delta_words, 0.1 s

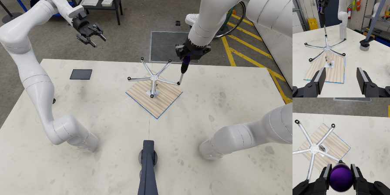R 179 420 454, 1 93 36, 100 -1 -1, 36. L -252 469 623, 73 37 -57, -61 0 -79, 58. Camera 1570, 0 86 51, 100 0 0

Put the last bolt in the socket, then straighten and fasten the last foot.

R down 2 tipaway 0 close 9 L right 0
